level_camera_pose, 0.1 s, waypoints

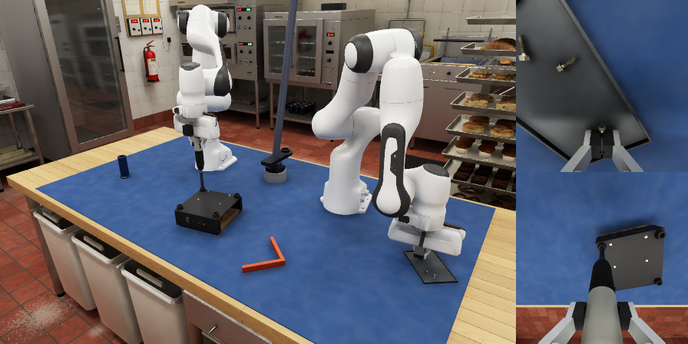R -234 454 1295, 0 100 -1, 80 0 -61, 30. L 477 702 935, 0 100 0, -86 0 51, 2. Camera 717, -1 40 91, 100 3 0
R441613574500600499580500439030 L619675484500600500414500551002

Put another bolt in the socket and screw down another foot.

R441614574499600500580501439000 L619675484500600500414500551000
